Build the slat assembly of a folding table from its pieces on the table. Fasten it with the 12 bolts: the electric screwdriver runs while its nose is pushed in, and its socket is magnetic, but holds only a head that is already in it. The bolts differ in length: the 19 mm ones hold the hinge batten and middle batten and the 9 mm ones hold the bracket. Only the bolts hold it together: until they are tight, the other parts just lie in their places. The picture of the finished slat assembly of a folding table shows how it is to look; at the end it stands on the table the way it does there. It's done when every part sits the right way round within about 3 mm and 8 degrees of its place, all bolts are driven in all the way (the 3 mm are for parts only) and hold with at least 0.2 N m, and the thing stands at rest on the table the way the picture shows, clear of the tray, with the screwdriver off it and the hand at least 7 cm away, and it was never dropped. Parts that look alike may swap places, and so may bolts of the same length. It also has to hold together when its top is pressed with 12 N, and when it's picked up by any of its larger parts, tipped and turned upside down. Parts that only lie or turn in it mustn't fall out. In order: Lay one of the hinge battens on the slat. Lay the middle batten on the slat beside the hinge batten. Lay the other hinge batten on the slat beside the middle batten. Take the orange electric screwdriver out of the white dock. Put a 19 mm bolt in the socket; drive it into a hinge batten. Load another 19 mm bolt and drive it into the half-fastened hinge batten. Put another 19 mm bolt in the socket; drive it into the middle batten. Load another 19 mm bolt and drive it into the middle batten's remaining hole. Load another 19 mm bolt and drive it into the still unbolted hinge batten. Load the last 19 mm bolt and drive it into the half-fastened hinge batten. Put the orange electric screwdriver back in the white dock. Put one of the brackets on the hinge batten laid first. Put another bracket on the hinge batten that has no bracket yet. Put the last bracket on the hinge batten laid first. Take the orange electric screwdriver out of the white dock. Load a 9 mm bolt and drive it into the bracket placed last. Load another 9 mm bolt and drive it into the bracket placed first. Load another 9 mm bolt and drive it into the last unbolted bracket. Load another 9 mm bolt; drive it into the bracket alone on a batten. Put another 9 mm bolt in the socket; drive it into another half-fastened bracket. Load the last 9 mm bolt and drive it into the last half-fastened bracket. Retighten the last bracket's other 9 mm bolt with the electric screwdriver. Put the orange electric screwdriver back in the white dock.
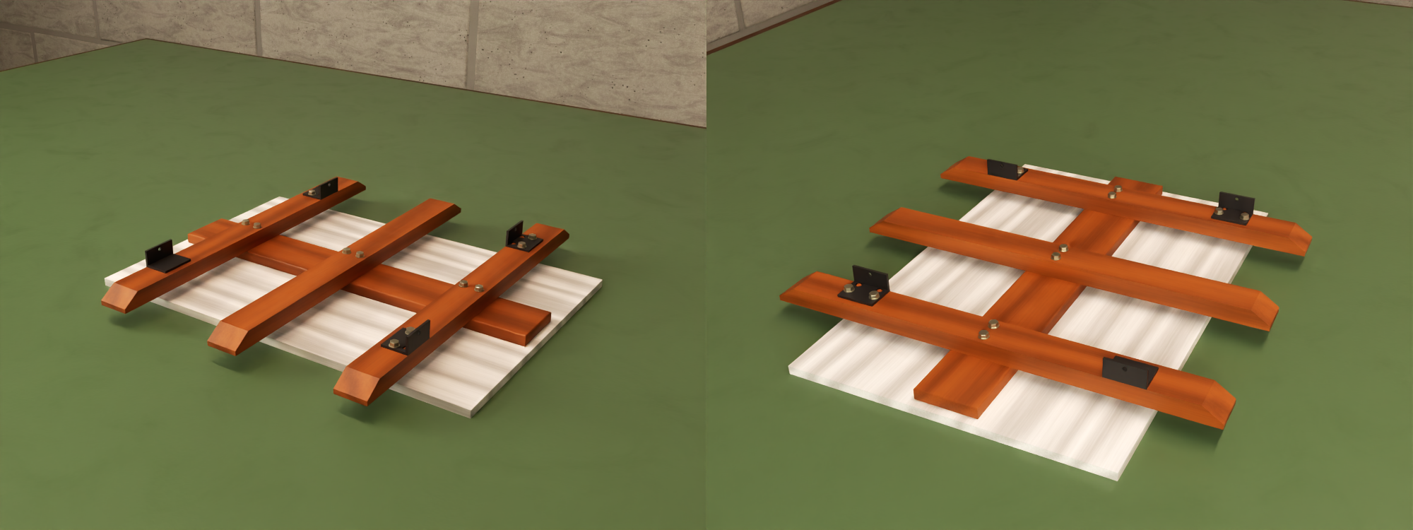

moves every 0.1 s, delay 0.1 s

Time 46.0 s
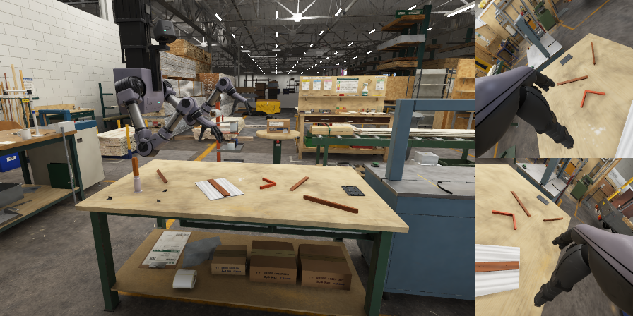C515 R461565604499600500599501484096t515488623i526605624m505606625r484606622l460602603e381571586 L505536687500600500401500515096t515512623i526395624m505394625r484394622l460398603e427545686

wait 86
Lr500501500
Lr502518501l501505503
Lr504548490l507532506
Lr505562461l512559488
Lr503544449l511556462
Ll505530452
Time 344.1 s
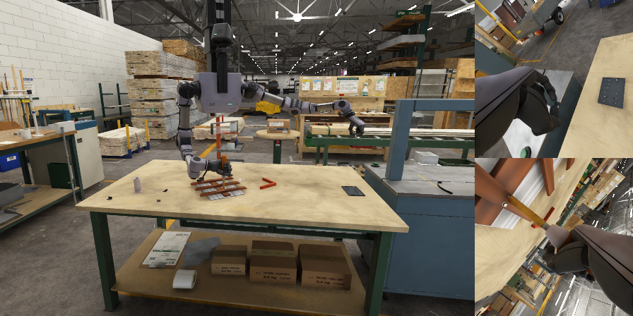C515 R492615616589514456542515590000t535563604i521537569m505535569r489531565l475529562e410584684 L694574675500600500433500574001t516465608i522442610m505456574r489460566l473462559e602528719

Ri500507487
Ri500507487
Ri500507487
R499504501i500507487r500509488
Ri500507487r500509488
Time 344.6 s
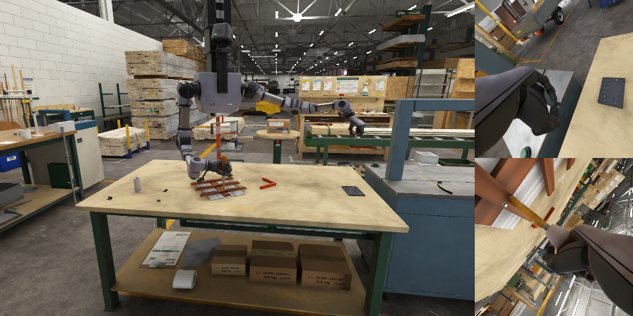C515 R492616616589514456542515590000t535563604i521537569m505535569r489531565l475529562e410584684 L694574675500600500433500574001t516465608i522442610m505456574r489460566l473462559e602528719

Ri500507487r500509488
Ri500507487r500509488
Ri500507487r500509488
R499504501i500507487r500509488
Ri500507487r500509488
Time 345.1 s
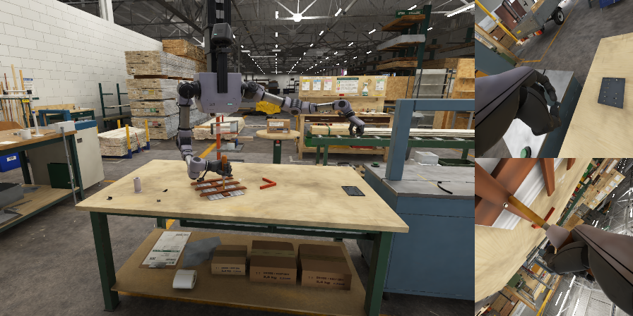C515 R492616616589514456542515590000t535563604i521537569m505535569r489531565l475529562e410584684 L694574675500600500433500574001t516465608i522442610m505456574r489460566l473462559e602528719

Ri500507487r500509488
Ri500507487r500509488
Ri500507487m501510490r500509488
Ri500507487m501510490r500509488
R499504501i500507487r500509488
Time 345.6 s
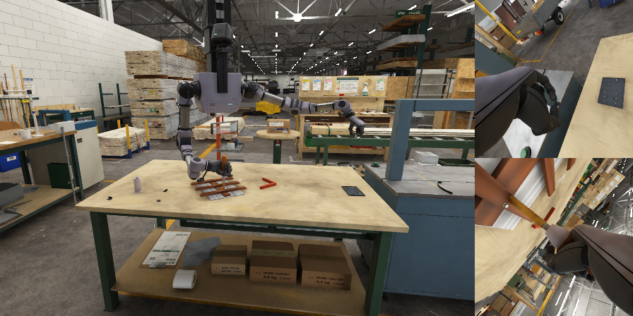C515 R492616616589514456542515590000t535563604i521537569m505536569r489531565l475529562e410584684 L694574675500600500433500574001t516465608i522442610m505456574r489460566l473462559e602528719

Ri500507487m501510489r500509488
Ri500507487m501510489r500509488
Ri500507487m501510489r500509488
Ri500507487m501510489r500509488
Ri500507487m501510489
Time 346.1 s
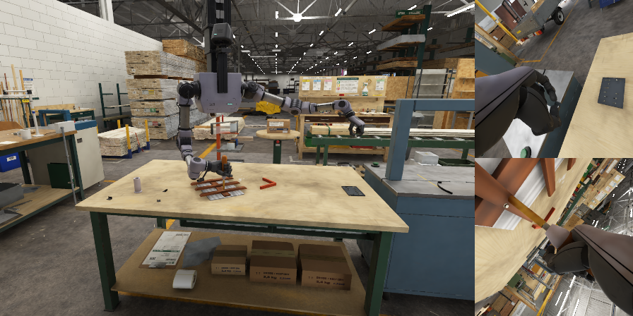C515 R492616616589514457541515590000t535563604i521537569m505536569r489532565l475530562e410584684 L694574675500600500433500574001t516465608i522442610m505456574r489460566l473462559e602528719

R499504500i500507487m501510489r500509487
Ri500507487m501510489r500509487
Ri500507487m501510489r500509487
Ri500507487m501510489r500509487
Ri500507487m501510489r500509487l498509486
Ri500507487m501510489r500509487
Ri500507487m501510489r500509487
Ri500507487m501510489r500509487
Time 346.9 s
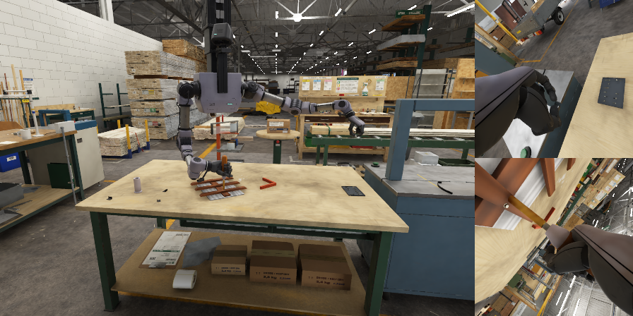C515 R492616615589515456542515590000t535563604i521537569m505536569r489531565l475530562e410584683 L694574675500600500433500574001t516465608i522442610m505456574r489460566l473462559e602528719

Ri500507487m501510489r500509487
Ri500507487m501510489r500509487
Ri500507487m501510489r500509487
R498501503497499499500i500507487m501510489r500509487
R498498506494499499500i500507487m501510489r500509487
R498496511489499498500i500507487m501510489r500509487
R498497516484500497500i500507487m501510489r500509487
R497498520481500497500i500507487m501510489r500509487
R498500521479500498500i500507487m501510489r500509487
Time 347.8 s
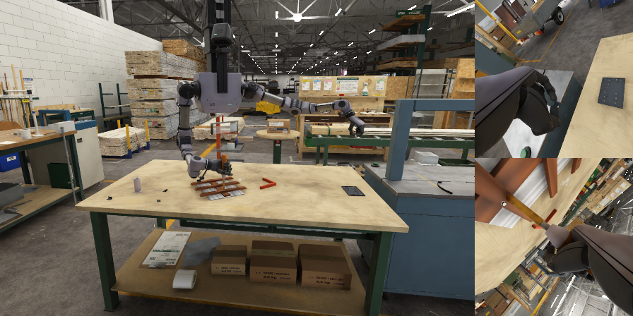C515 R492614619589507455542525587000t535563604i521537569m505536569r489531565l475530562e409584689 L694574675500600500433500574001t516465608i522442610m505456574r489460566l473462559e602528719

R498501522479499498500i500507487m501510489r500509487
R498502521480499498500i500507487m501510489r500509487
R498503517483500498500i500507487m501510489r500509487l499509486
R498503512486500498500i500507487m501510489
R498501507491500498500i500507487m501510489
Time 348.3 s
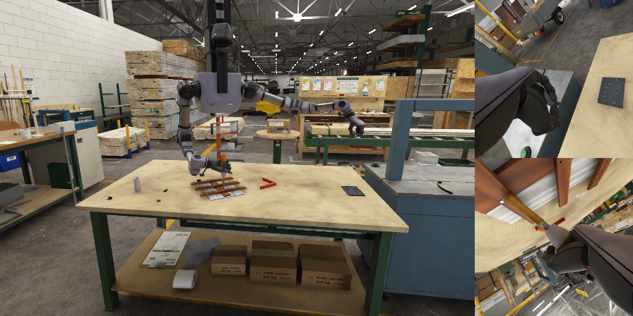C515 R491614630589489456543551575000t535563604i521537569m505536569r489531565l475530562e408581702 L694574675500600500433500574001t516465608i522442610m505456574r489460566l473462559e602528719

R499498503m501510489r500509488
R500494501m501510489r500509488
R500490502500499500500m501510489r500509488
R500492503m501510489
R500496502m501510489r500509488
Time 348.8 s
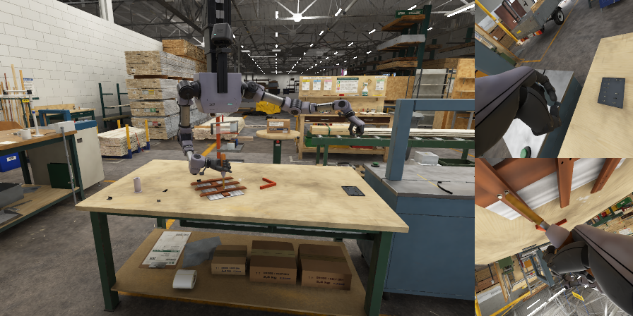C515 R490612632589484457544555571000t535563604i521537569m505536569r489531565l475529562e407580705 L694574675500600500433500574001t516465608i522442610m505456574r489460566l473462559e602528719

Ri500507488m501510489r500509488l499509485
Ri500507488m501510489r500509488
Ri500507488m501510489r500509488
Ri500507488m501510489r500509488
Ri500507488m501510489r500509488
Ri500507488m501510489r500509488
Ri500507488m501510489r500509488
Ri500507488m501510489r500509488
Ri500507488m501510489r500509488
Ri500507488m501510489r500509488
Ri500507488m501510489r500509488
Ri500507488m501510489r500509488
Ri500507488m501510489r500509488
Ri500507488m501510489r500509488
Ri500507488m501510489r500509488
Ri500507488m501510489r500509488
Ri500507488m501510489r500509488
Ri500507488m501510489r500509488
Ri500507488m501510489r500509488
Ri500507488m501510489r500509488
Ri500507488m501510489r500509488l498509486
Ri500507488m501510489r500509488
Ri500507488r500509488
Ri500507488r500509488
Ri500507488r500509488
Ri500507488r500509488
Ri500507488r500509488
Ri500507488r500509488
Ri500507488r500509488
Ri500507488r500509488
Ri500507488r500509488
Ri500507488r500509488
Ri500507488r500509488
Ri500507488r500509488
Rr500509488
Rr500509488
Rm501510488r500509488
Rm501510488r500509488
Rm501510489r500509488
Rm501510489
R500490500m501510489
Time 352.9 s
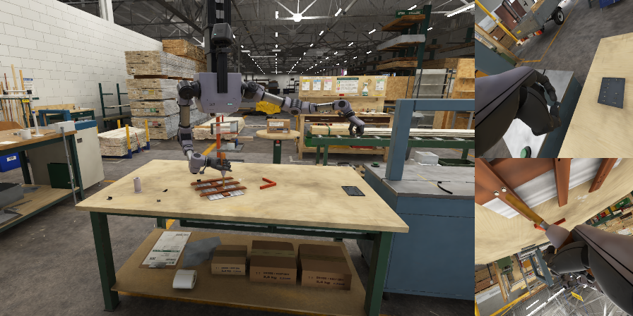C515 R490611633589484458544555571000t535563604i521537569m505535569r489531565l475529562e407580706 L694574675500600500433500574001t516465608i522442610m505456574r489460566l473462559e602528719

R501478499m501510489
R503466494498498499500m501510489
R506460486495496498500m501510489
R509455480492495496500m501510489
R511454478491495495500m501510489
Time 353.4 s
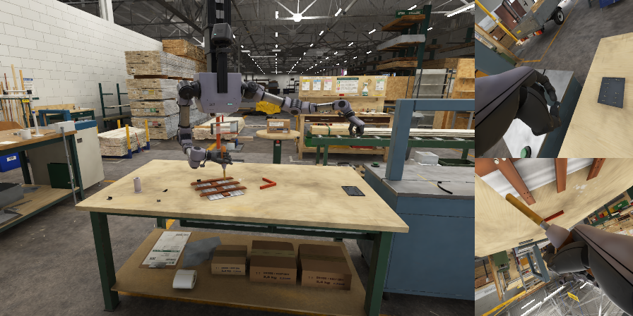C515 R492597630590480461543558570000t535563604i521537569m505535569r489531565l475529562e407580704 L694574675500600500433500574001t516465608i522442610m505456574r489460566l473462559e602528719

R512454478491494495500m501510489
R512453477491494495500m501510489
R513452476490494495500m501510489
R513454477491494495500m501510489
R513453478491494495500m501510489r500510488
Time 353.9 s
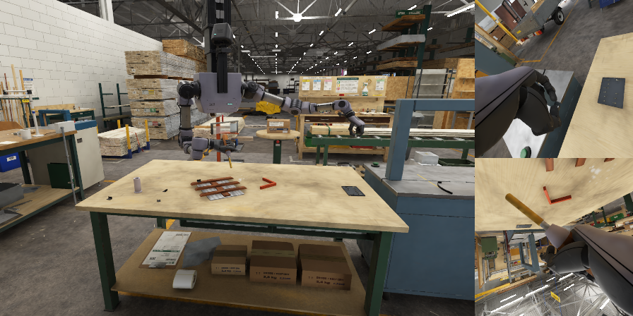C515 R499570618591465477542565563000t535563604i521537569m505535569r489531565l475529562e414585685 L694574675500600500433500574001t516465608i522442610m505456574r489460566l473462559e602528719

R513452477491494495500m501510489r500510488
R513455479491495495500m501510489r500510488
R513456480491495495500m501510489r500509488
R514455480491494495500m501510489r500509488
R515454478490494495500m501510489
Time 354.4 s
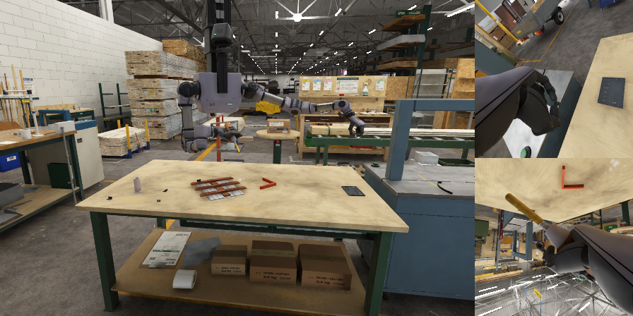C515 R505549609589455490542570557000t535563604i521537569m505535569r489531565l475529562e422584668 L694574675500600500433500574001t516465608i522442610m505456574r489460566l473462559e602528719

R515454478490494495500m501510489r500510488
R514454480491495495500m501510489r500510488
R513453480491495495500m501510489r500510488
R514453479491495495500r500509488
R515451477491494495500i500508489r500509488
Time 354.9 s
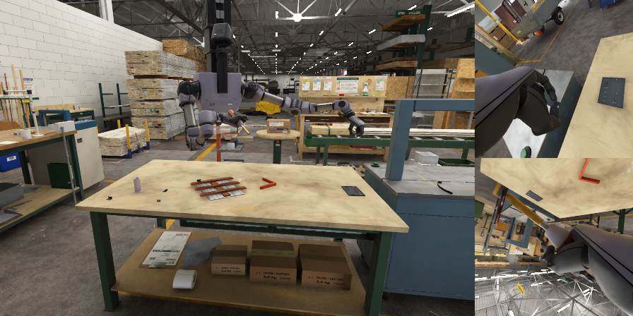C515 R512526599584446508544575549000t535563604i521537569m505535569r489531565l475529562e434577646 L694574675500600500433500574001t516465608i522442610m505456574r489460566l473462559e602528719

R515451477491494495500m501510490
R513452478491495495500m501510490r500510488
R512452479490495495500i500507489m501510490r500510488
R511459481492496496500m501510489r500509488
R510466484493496497500m501510489r500509488
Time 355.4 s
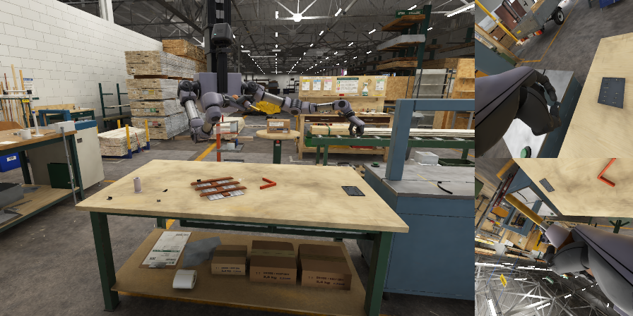C515 R518501588576441526547578541000t535563604i521537569m505536569r489531565l475529562e445561625 L694574675500600500433500574001t516465608i522442610m505456574r489460566l473462559e602528719

R507479490496498498500m501510489r500509488
Rm501510489r500509488
Rm501510489r500509488
Ri500507488m501510489r500509488
Ri500507488m501510489r500509488
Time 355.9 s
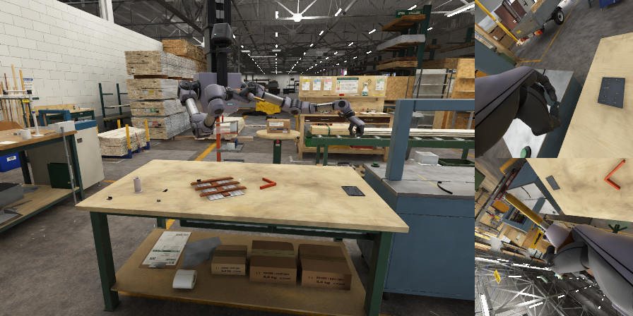C515 R520494585574440531548579539000t535563604i521537569m505536569r489531565l475529562e448552618 L694574675500600500433500574001t516465608i522442610m505456574r489460566l473462559e602528719

R500499499i500507488m501510489
Ri500507488m501510489 B505498493
Ri500507488m501510489 B516493477
Ri500507488m501510489 B529486460
Ri500507488m501510489r500509488l498509487 B535482451
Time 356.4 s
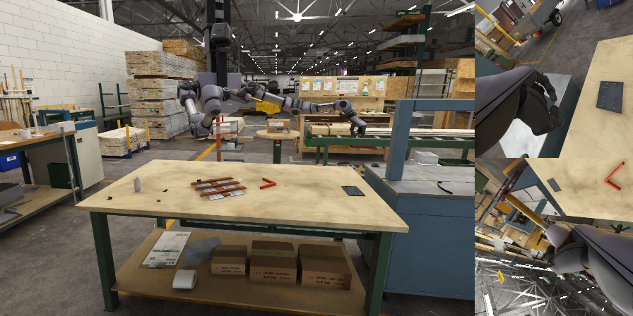C515 R516494580575439528550578537000t535563604i521537569m505536569r489531565l475529562e446552616 L693574663500600500436500577001t516465608i522442610m505456574r489460566l473462559e603528714

Ri500507488m501510489 B533484455
Ri500507488m501510489r500509488 B522490470
Ri500507488m501510489r500509488
Ri500507488m501510489r500509488
Ri500507488m501510489r500509488
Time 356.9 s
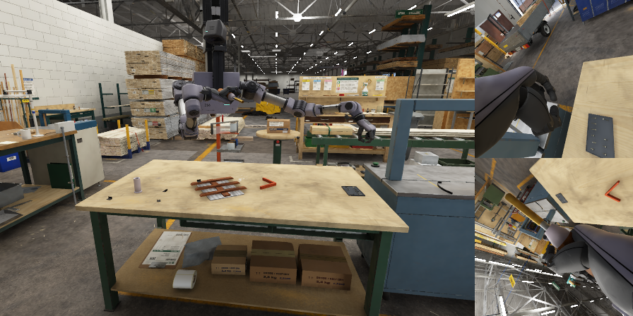C515 R500494561577440520553579531000t535563604i521537569m505536569r489531565l475530562e433552604 L685574624500600500444500583001t516465608i522442610m505456574r489460566l473462559e601528682

Ri500507488m501510489r500509488
Ri500507488m501510489r500509488
Ri500507488m501510489r500509488
Ri500507488m501510489r500509488
Ri500507488m501510489r500509488
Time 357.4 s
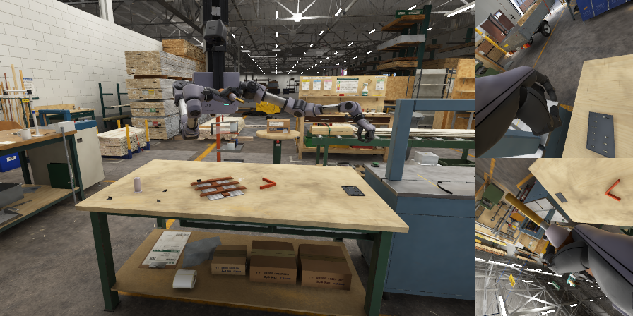C515 R500494562577440520553579532000t535563604i521537569m505536569r489531565l475530562e434552605 L685574626500600500444500583001t516465608i522442610m505456574r489460566l473462559e601528683

Ri500507488m501510489r500509488
Ri500507488m501510489r500509488l499509486
Ri500507488m501510489r500509488
R500500500i500507488m501510489r500509488 L500501500
R500504500i500507488m501510489r500509488 L500504500
R500509500i500507488m501510489r500509488e500510500 L500509500e500510500
R500514500i500507488m501510489r500509488e500516499 L500515500e500517500
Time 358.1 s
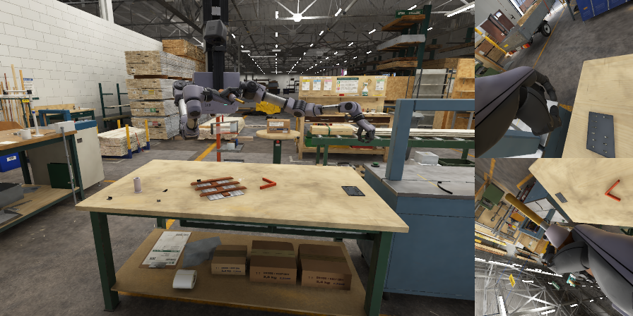C515 R500495562577440520553579531000t535563604i521537569m505536569r489531565l475529562e433553605 L685575626500600500444500583001t516465608i522442610m505456574r489460566l473462559e601528683

R500518500i500507488m501510489r500509488e501521498 L500520500e500522500
R500520500i500507488m501510489r500509488e500522499 L500522500e500523500
R501527499i500507488m501510489r500509488e500528500 L500527499e500528500
R501531500i500507488m501510489r500509488e500531500 L500531500e500532500
R500533500i500507488m501510489r500509488e501535499 L500534500e500535500
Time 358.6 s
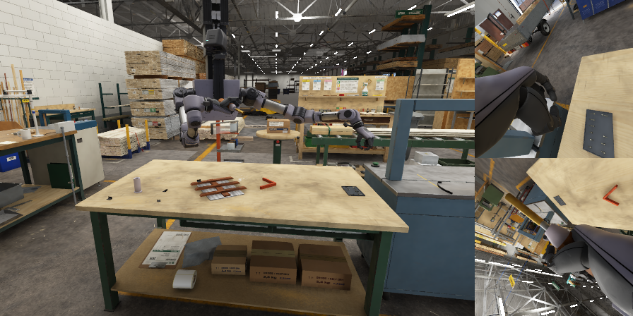C515 R500507562577440520553579532000t535563604i521537569m505536569r489531565l475529562e433563605 L685587626500600500444500583001t516465608i522442610m505456574r489460566l473462559e601539683

R500536500i500507488m501510489r500509488e501539498 L500537500e501541500
R500538500i500507488m501510489r500509488l499509486e501543496 L500539500e501545500
R501538500i500507488m501510489r500509488e502546493 L501539500e502549501
R501538500i500507488m501510489r500509488l499509486e502549491 L501539500e503553501
R500537499i500507488m501510489r500509488l499509486e503552488 L502537499e504556501
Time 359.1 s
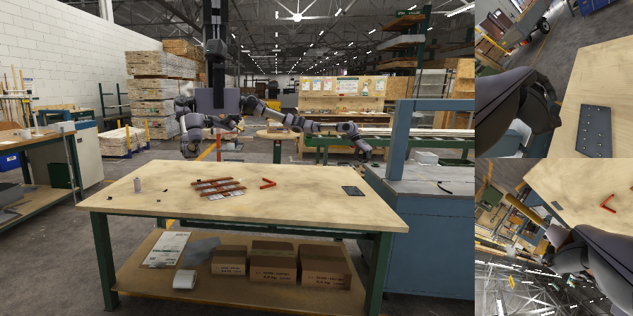C515 R500526562577439520554578531000t535563604i521537569m505536569r489531565l475529562e433579608 L685606626501600500444501583001t516465608i522442610m505456574r489460566l473462559e600554683

R500537499i500507488m501510489r500509488l499509486e503555486 L501538499e505559501
R500534499i500507488m501510489r500509488l499509486e504556483 L502535499e506560502
R501532500i500507488m501510489r500509488l499509486e505557481 L502533500e507561502
R501529500i500507488m501510489r500509488l499509486e506556479 L503529499e508561502
R501525500i500507488m501510489r500509488l499509486e506554478 L503526499e509559502
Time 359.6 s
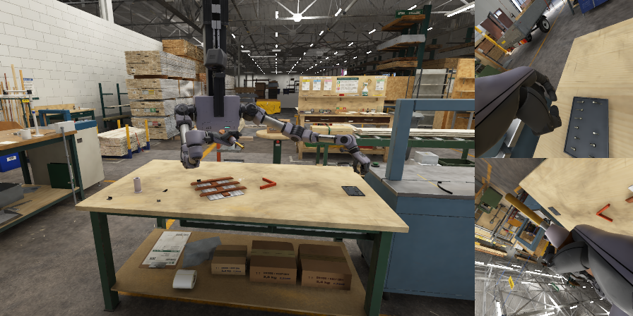C515 R500545562577439519554578531000t535563604i521537569m505536569r489531565l475529562e432594610 L685625626502600500443501582001t516465608i522442610m505456574r489460566l473462559e599569683

R500521499i500507488m501510489r500509488l499509486e506551477 L503522499e509557502
R500517499i500507488m501510489r500509488l499509486e506548477 L503518499e509553503
R501512499i500507488m501510489r500509488l499509486e506542477 L503512499e509547502
R501506499i500507488m501510489r500509488l499509486e506535479 L503506499e509539502
Ri500507488m501510489r500509488l499509486e505527481 Le508532501
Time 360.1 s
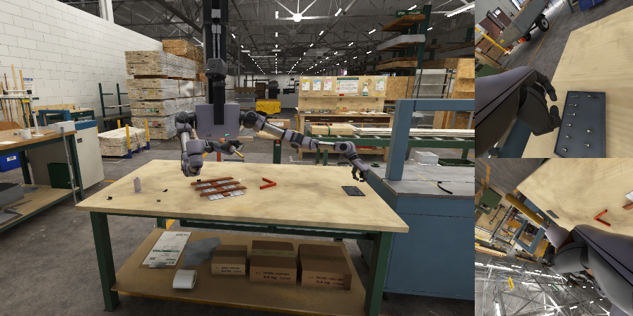C515 R500555562577440519554578531000t535563604i521537569m505536569r489531565l475529562e432608609 L685635626502600500443501582001t516465608i522442610m505456574r489460566l473462559e599583683

Ri500507488m501510489r500509488e504521484 Le506525501
Ri500507488m501510489r500509488e503515487 Le505519500
R500499500i500507488m501510489r500509488l499509485 Le503512500
Ri500507488m501510489r500509488l499509485
Ri500507488m501510489r500509488l499509485
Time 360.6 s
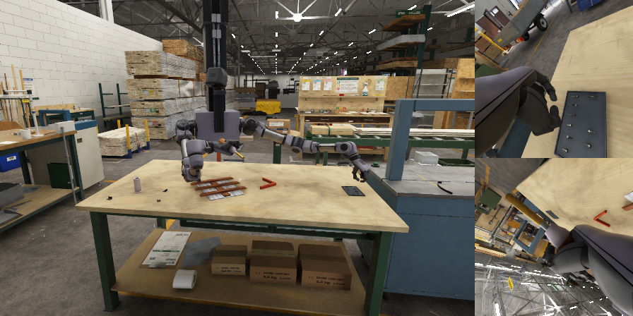C515 R500555562577440520553579532000t535563604i521537569m505536569r489531565l475529562e433613605 L685635626500600500444500583001t516465608i522442610m505456574r489460566l473462559e601589683

Ri500507488m501510489r500509488l499509486
Ri500507488m501510489r500509488
Ri500507488m501510489r500509488
Ri500507488m501510489r500509488
Ri500507488m501510489r500509488
Ri500507488m501510489r500509488
Ri500507488m501510489r500509488
Ri500507488m501510489r500509488
Ri500507488m501510489r500509488
Ri500507488m501510489r500509488
Ri500507488m501510489r500509488
Ri500507488m501510489r500509488
Ri500507488m501510489r500509488
Ri500507488m501510489r500509488
Ri500507488m501510489r500509488
Ri500507488m501510489r500509488
Ri500507488m501510489r500509488
Ri500507488m501510489r500509488
Ri500507488m501510489r500509488
Ri500507488m501510489r500509488
Rm501510489r500509488
Rm501510489r500509488
Rm501510489r500509488
Rm501510489r500509488
Ri500507487m501510489r500509488
Ri500507487m501510489r500509488
Ri500507488m501510489r500509488
Ri500507488m501510489r500509488
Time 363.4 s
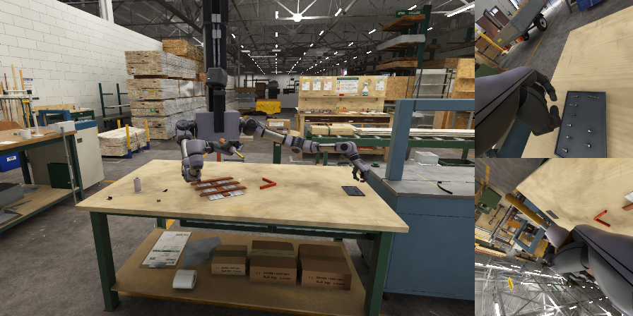C515 R500555562577440520553579532000t535563604i521537569m505536569r489531565l475529562e433613605 L685635626500600500444500583001t516465608i522442610m505456574r489460566l473462559e601589683

Ri500507488m501510489r500509488
Ri500507488m501510489r500509488
Ri500507488m501510489r500509488
Ri500507488m501510489r500509488
Ri500507488m501510489r500509488
Ri500507488m501510489r500509488
Ri500507488m501510489r500509488
Ri500507488m501510489r500509488
Ri500507488m501510489r500509488
Ri500507488m501510489r500509488
Ri500507488m501510489r500509488
Ri500507488m501510489r500509488
Ri500507488m501510489r500509488
Ri500507488m501510489r500509488
Ri500507488m501510489r500509488
Ri500507488m501510489r500509488
Ri500507488m501510489r500509488
Ri500507488m501510489r500509488
Ri500507488m501510489r500509488
Ri500507488m501510489r500509488
Ri500507488m501510489r500509488
Ri500507488m501510489r500509488
Ri500507488m501510489r500509488
Ri500507488m501510489r500509488
Ri500507488m501510489r500509488
Ri500507488m501510489r500509488
Ri500507488m501510489r500509488
Ri500507488m501510489r500509488
Ri500507488m501510489r500509488
Ri500507488m501510489r500509488
Ri500507488m501510489r500509488
Ri500507488m501510489r500509488
Ri500507488m501510489r500509488
Ri500507488m501510489r500510488
Ri500507488m501510489r500510488
Ri500507488m501510489r500509488
Ri500507488m501510489r500509488
Ri500507488m501510489r500509488
Ri500507488m501510489r500509488
Ri500507488m501510489r500509488
Ri500507488m501510489r500510488
Ri500507488m501510489r500510488
Ri500507488m501510489r500509488
Ri500507488m501510489r500509488
Ri500507488m501510489r500509488
Ri500507488m501510489r500509488
Ri500507488m501510489r500510488
Ri500507488m501510489r500510488
Ri500507488m501510489r500509488
Ri500507488m501510489r500509488
Ri500507488m501510489r500509488
Ri500507488m501510489r500510488
Ri500507488m501510489r500510488
Ri500507488m501510489r500509488
Rm501510489r500509488
Rm501510489r500509488
Rm501510489r500510488
Rm501510489r500510488
Ri500507489m501510489r500509488
Rm501510489r500509488
Rm501510489r500509488
Rm501510489r500509488
Rm501510489r500509488
Rm501510489r500509488
Ri500507488m501510489r500509488
Ri500507488m501510489r500509488
Ri500507488m501510489r500510488
Rm501510489r500510488l499509487
Rm501510489r500509488
Rm501510489r500509488
Ri500507488m501510489r500509488
Ri500507488m501510489r500509488
Ri500507488m501510489r500509488
Rm501510489r500509488
Rm501510489r500509488
Rm501510489r500509488
Rm501510489r500509488 L500501500
Rm501510489r500509488l499509486 L499512501500497500500
Rm501510489r500509488l499509486 L498526503500494500500
Rm501510489r500509488l499509486 L496535503500493500500
Rm501510489r500509488l499509486 L496536502500494500500
Rm501510489r500509488l499509486 L498526501500496500500
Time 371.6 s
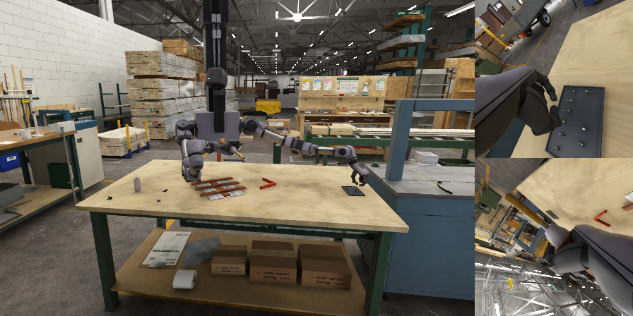C515 R500555562577440520553579532000t535563604i521537569m505536569r489531565l475529562e433613605 L684645627500600500438500578001t516465608i522442610m505456574r489460566l473462559e599595685

Rm501510489r500509488l499509486 L500514500
Rm501510489r500509488l499509486 L500506500
Rm501510489r500509488l499509486 L500504499
Rm501510489r500509488l499509486 L499503500
Rm501510489r500509488l499509486
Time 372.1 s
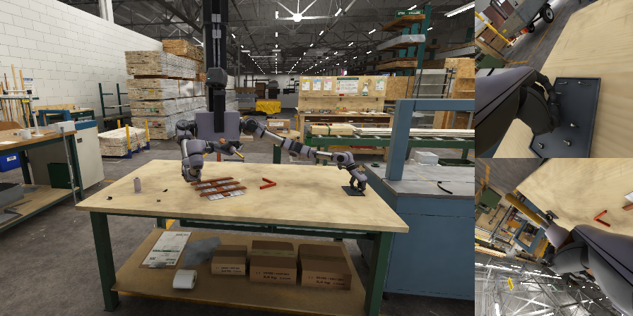C515 R500555562577440520553579532000t535563604i521537569m505536569r489531565l475529562e433613605 L684651627500600500436500577001t516465608i522442610m505456574r489460566l473462559e598596684

Rm501510489r500509488l499509486
Rm501510489r500509488l499509486 L501500499
Rm501510489r500509488l499509486
Rm501510489r500509488l499509486 L500500499
Rm501510489r500509488l499509486
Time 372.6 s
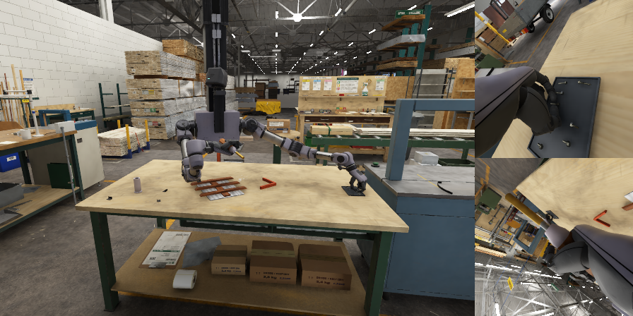C515 R500555562577440520553579532000t535563604i521537569m505536569r489531565l475529562e433613605 L684652627500600500436500577001t516465608i522442610m505456574r489460566l473462559e598596684

Rm501510489r500509488l499509486
Rm501510489r500509488l499509486 L500501500
Rm501510489r500509488l499509486
Rm501510489r500509488l499509486 L500502500
Rm501510489r500509488l499509486 L500502500
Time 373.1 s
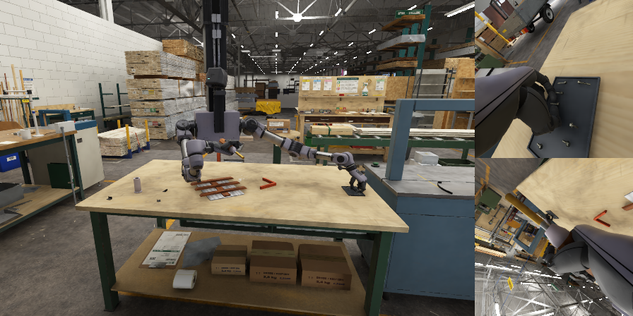C515 R500555562577440520553579532000t535563604i521537569m505536569r489531565l475529562e433613605 L684652627500600500436500577001t516465608i522442610m505456574r489460566l473462559e598596684

Rm501510489r500509488l499509486
Ri500507489m501510489r500509488l499509486 L499502500t500498500i500502500
Rm501510489r500509488l499509486 Lt500499500i500501500
Rm501510489r500509488l499509486 Lt500496499i500503499m500500498r500500499l500500499
Ri500507488m501510489r500509488l499509486 Lt501494498i500505498m500500497r500500497l500500497
Ri500507488m501510489r500509488l499509486 L500502500m500500497
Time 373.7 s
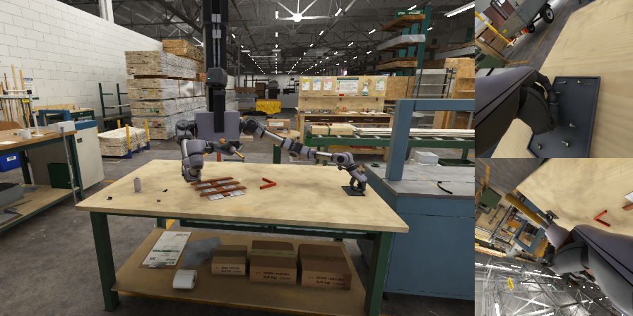C515 R500555562577440520553579531000t535563604i521537569m505536569r489531565l475529562e433613605 L684652627500600500436500577000t516463608i522444609m505456574r489460566l473462559e598597684

Ri500507488m501510489r500509488l499509486 Lt500496498i499504498m500500497r500500497
Ri500507488m501510489r500509488l499509486 Lt500499500i500501500m500500497r500500497l500500498
Ri500507488m501510489r500509488l499509486 Lm500500497l500500498
Ri500507488m501510489r500509488l499509486 L499502500m500500497r500499498l500499498
Ri500507488m501510489r500509488l499509486 Li500501500
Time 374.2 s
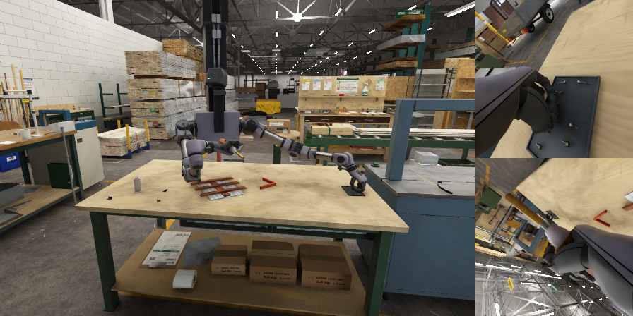C515 R500555562577440520553579532000t535563604i521537569m505536569r489531565l475529562e433613605 L684652627500600500436500577000t516459606i521447608m505456568r489460561l473462555e598596683

Ri500507488m501510489r500509488l499509486 L499501500
Ri500507488m501510489r500509488l499509486
Ri500507488m501510489r500509488l499509486 Li500502500
Ri500507488m501510489r500509488l499509486
Ri500507488m501510489r500509488l499509486
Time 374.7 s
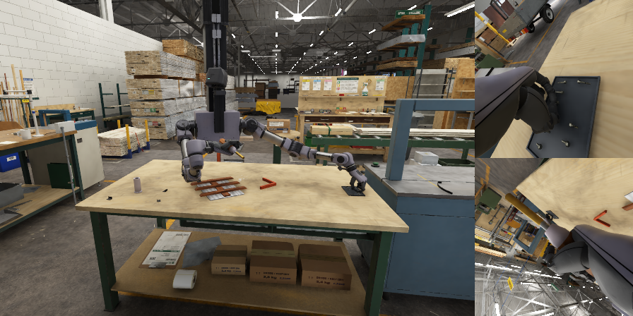C515 R500555562577440520553579532000t535563604i521537569m505536569r489531565l475529562e433613605 L684652627500600500436500577000t516459606i521447608m505456567r488459560l473461554e598597684

Ri500507488m501510489r500509488l499509486 L499502500t500498500
Ri500507488m501510489r500509488l499509486 Li500502499m500500501
Ri500507488m501510489r500509488l499509486
Ri500507488m501510489r500509488l499509486
Ri500507488m501510489r500509488l499509486
Ri500507488m501510489r500509488l499509486 L499498500
